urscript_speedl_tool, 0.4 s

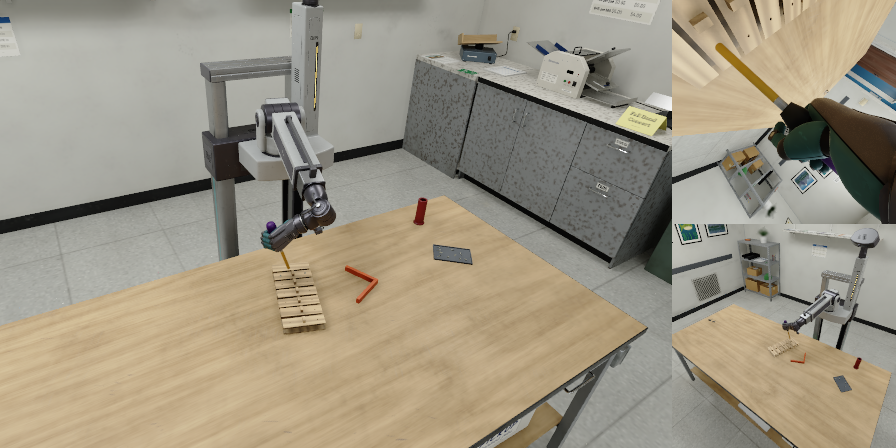R -189 881 1235, -84 27 47, -32 44 -84, 0, tips 36 64 102, 19 31 74, 5 29 74, -8 26 69, -20 28 68. Base. Camera 1815, 4 55 84, 100 -6 0

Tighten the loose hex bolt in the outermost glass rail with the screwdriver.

speedl(in_tool([0.064, -0.117, -0.129, -0.12, -0.41, 0.50]), a=5)
rq_move(255)
set_thumb([0.000, 0.000, 0.000])
set_index([0.000, 0.000, 0.000])
set_middle([0.000, 0.000, 0.000])
set_ring([0.000, 0.000, 0.000])
set_little([0.000, 0.000, 0.000])
set_base([0.000, 0.000, 0.000])
